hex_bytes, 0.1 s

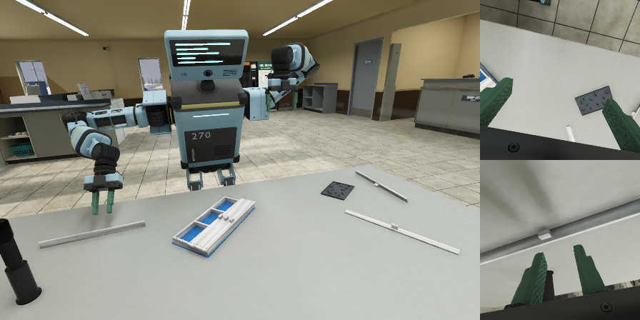R -487 401 701, 9 79 -61, 99 0 15, 34. L 176 123 1041, 0 100 0, 97 0 25, 110. Base. Camera 474, -1 32 95, 100 4 0

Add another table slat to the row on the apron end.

8447A283679379B788B12800800800800800800000800800800
